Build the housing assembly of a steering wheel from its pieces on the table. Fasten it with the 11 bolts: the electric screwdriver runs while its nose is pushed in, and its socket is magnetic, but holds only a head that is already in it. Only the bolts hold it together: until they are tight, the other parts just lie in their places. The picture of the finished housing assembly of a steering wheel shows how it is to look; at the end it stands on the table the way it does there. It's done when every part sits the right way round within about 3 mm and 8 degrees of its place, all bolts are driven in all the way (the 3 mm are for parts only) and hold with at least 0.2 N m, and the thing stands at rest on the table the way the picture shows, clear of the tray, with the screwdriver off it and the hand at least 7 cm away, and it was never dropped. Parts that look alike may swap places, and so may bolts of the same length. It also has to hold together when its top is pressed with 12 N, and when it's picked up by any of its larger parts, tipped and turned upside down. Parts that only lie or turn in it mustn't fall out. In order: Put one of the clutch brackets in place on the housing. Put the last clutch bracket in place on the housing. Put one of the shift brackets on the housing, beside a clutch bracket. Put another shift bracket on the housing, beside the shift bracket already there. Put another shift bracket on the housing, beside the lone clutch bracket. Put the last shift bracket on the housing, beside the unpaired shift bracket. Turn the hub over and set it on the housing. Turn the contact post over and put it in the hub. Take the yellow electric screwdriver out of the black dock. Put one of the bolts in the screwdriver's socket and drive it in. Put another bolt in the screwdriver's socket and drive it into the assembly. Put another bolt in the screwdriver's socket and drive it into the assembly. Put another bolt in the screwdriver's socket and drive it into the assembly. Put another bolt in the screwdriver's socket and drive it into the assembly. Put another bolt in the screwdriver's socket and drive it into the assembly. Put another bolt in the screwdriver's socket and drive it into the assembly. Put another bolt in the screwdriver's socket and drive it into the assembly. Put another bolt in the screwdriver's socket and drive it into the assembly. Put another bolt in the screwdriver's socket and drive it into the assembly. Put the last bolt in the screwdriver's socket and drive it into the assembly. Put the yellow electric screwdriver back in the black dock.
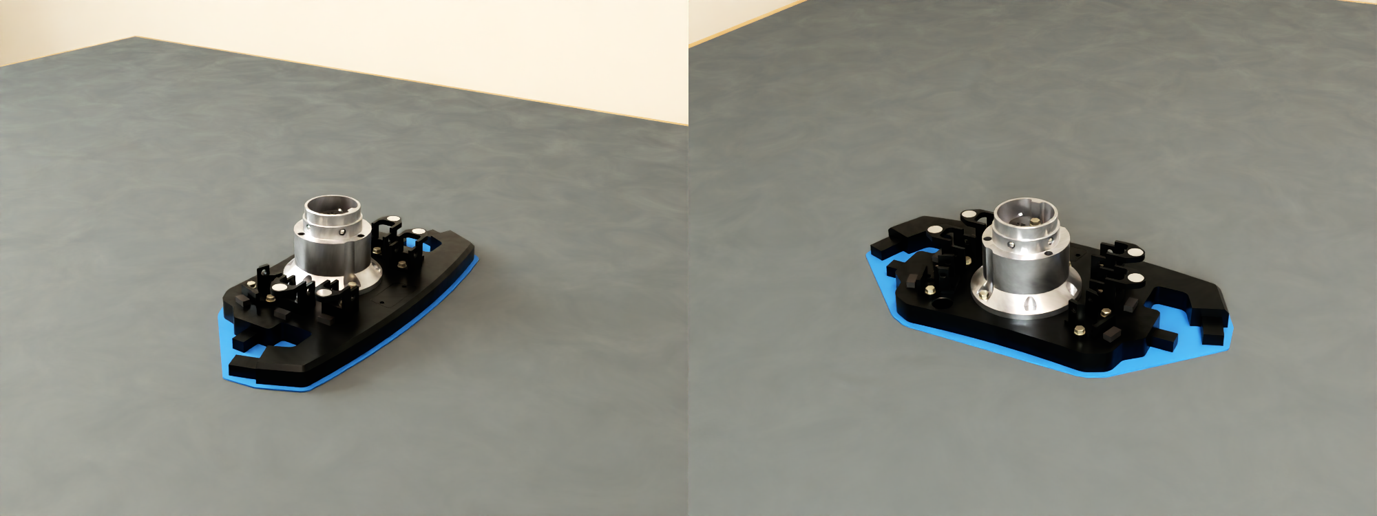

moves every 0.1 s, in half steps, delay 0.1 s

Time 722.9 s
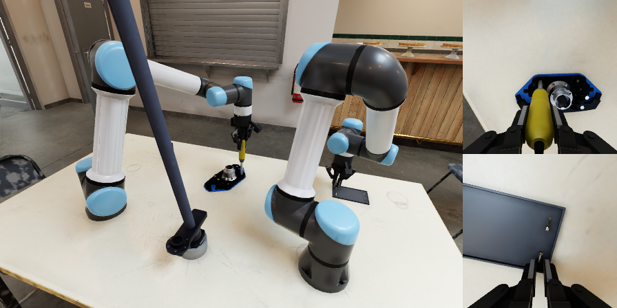C528 R622663483500600500401500511010 L512627502502600501437502422029

R500506500
R500504500
R501504498
hold
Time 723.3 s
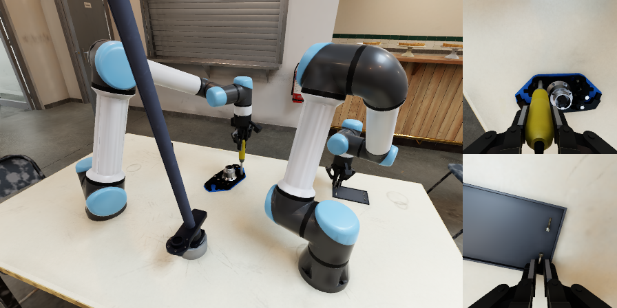C528 R622664483500600500401500511010 L512627502502600501437502422029

hold
hold
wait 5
R498504499
R498502499
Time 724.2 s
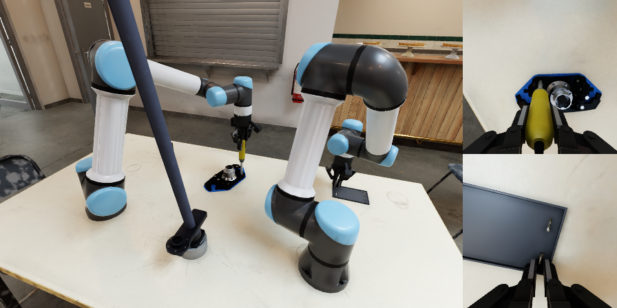C528 R622664483500600500401500511010 L512627502502600501437502422029

R498500499
hold
R500500500500500500497
hold
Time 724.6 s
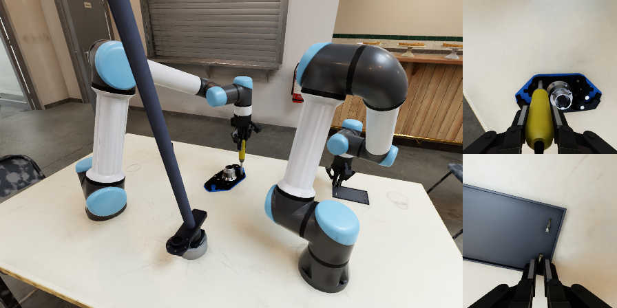C528 R622664483500600500401500511003 L512627502502600501437502422029

hold
hold
R500502497
R499502492
R499504486
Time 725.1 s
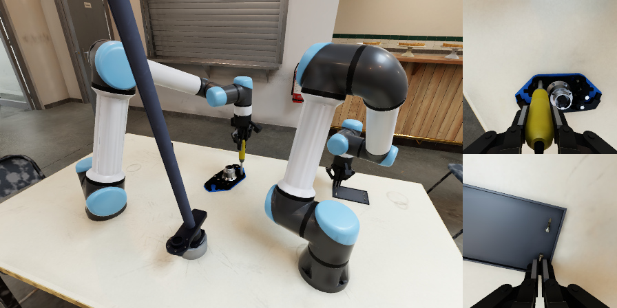C528 R622664483500600500401500511004 L512627502502600501437502422029

R500504484
R500504482
R500502482498500499500
R500500484
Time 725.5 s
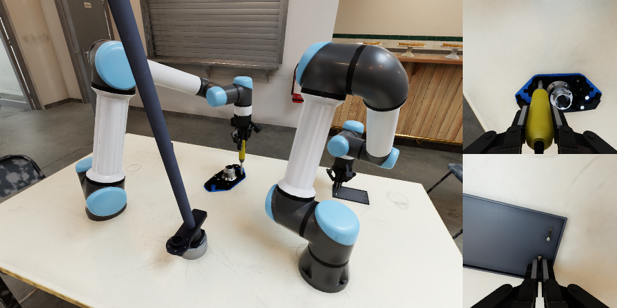C528 R622665479500600500401500511004 L512627502502600501437502422029

R499500486
R500500484
R500500484
R499500489
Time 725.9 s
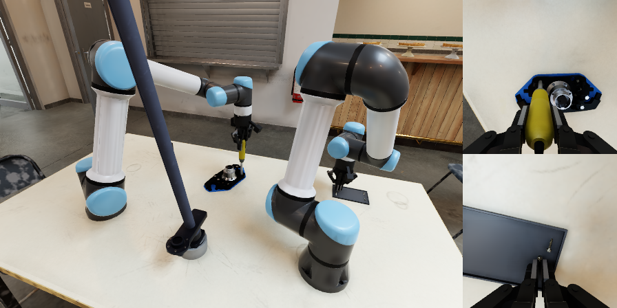C528 R622665476500600500401500511004 L512627502502600501437502422029

R500500494
R501500498500500500505
hold
hold
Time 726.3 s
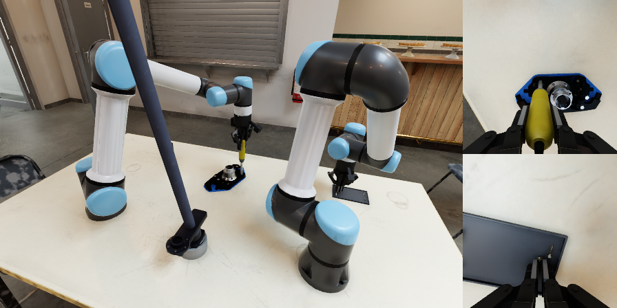C528 R622665475500600500401500511008 L512627502502600501437502422029

R500504503
R500506503
R500506503
R499506502
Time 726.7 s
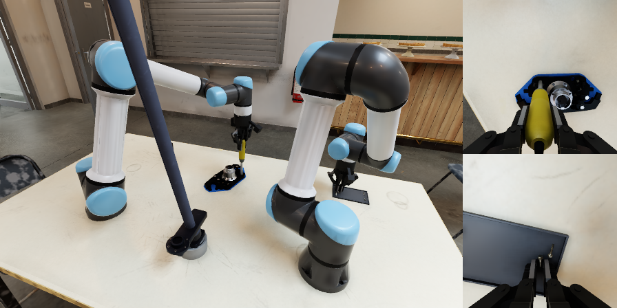C528 R622665475500600500401500511008 L512627502502600501437502422029

R500506500
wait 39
R500504500
R497502500
R497500500
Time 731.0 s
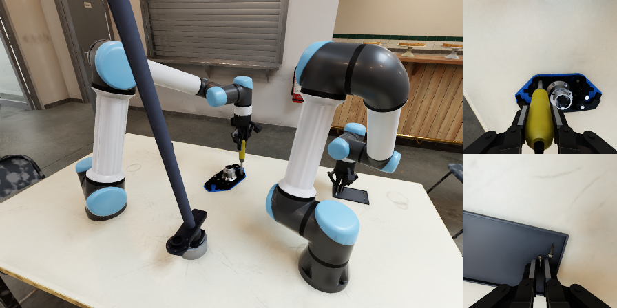C528 R622665475500600500401500511008 L512627502502600501437502422029

hold
hold
hold
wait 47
R500500500500500500503
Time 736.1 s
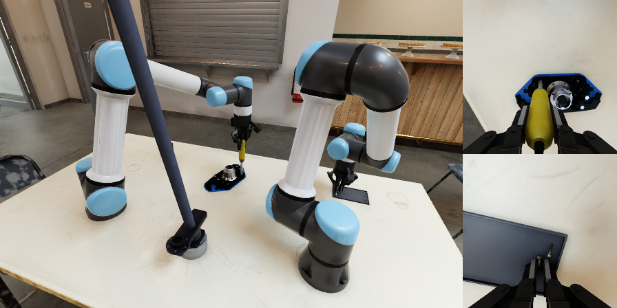C528 R622665475500600500401500511008 L512627502502600501437502422029

R500500500500500500503
R500500500500500500494
hold
hold
hold
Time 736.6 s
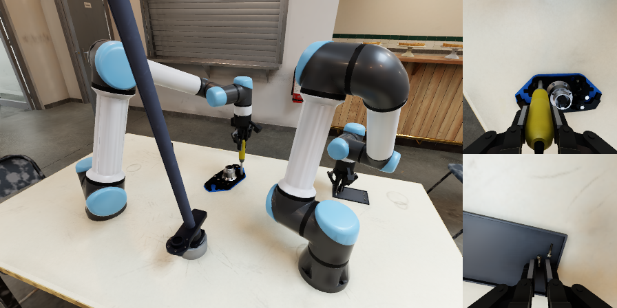C528 R622665475500600500401500511011 L512627502502600501437502422029

hold
hold
hold
hold
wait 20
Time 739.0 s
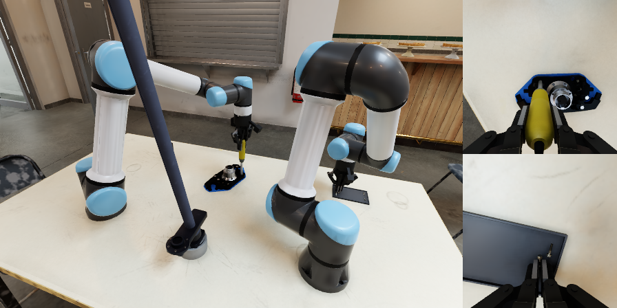C528 R622665475500600500401500511002 L512627502502600501437502422029

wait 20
R500498500
R500484500
R499470502499502502500
R490460502498506506500
R480458504495512515500
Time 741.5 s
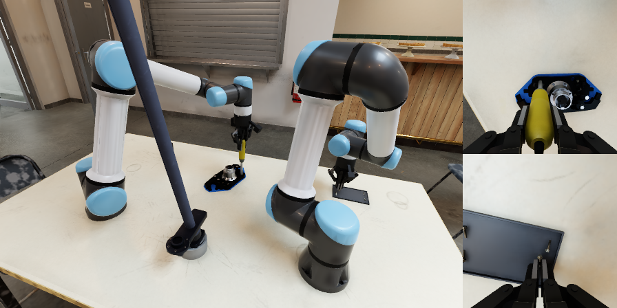C528 R621661475499600500401499513002 L512627502502600501437502422029

R464464508490518523500
R448472511486524528500
R441480513485526529500
R440486514484526531500
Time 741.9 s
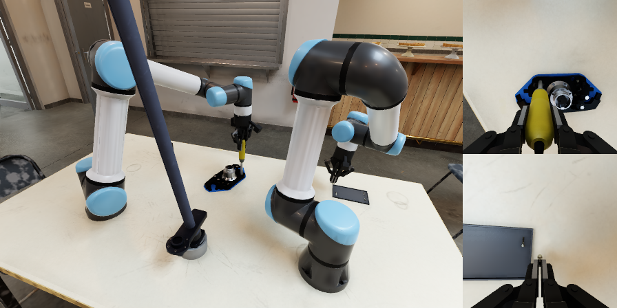C528 R612654477483598494405485528002 L512627502502600501437502422029

R436492516481526531500
R436496516481524531500
R436498516480524530500
R434500515477524530500
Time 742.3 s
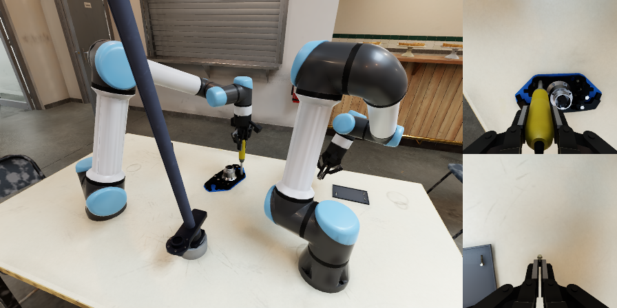C528 R597652481457589485419470551002 L512627502502600501437502422029

R435502518477522530500
R435502520474522530500 L500508500
R436502519472522529500 L500496500
R437504517472520529500 L500480500
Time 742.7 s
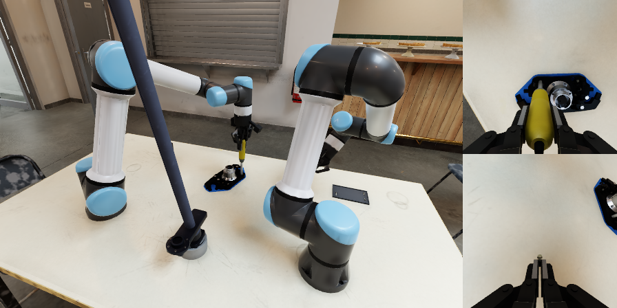C528 R583652485437575478436466569002 L512626502501600501437502422029

R437504515472520529500 L505460497
R437504515471518528500 L515440495
R437504515469516526500 L533430489
R434506515468516528500 L553430485
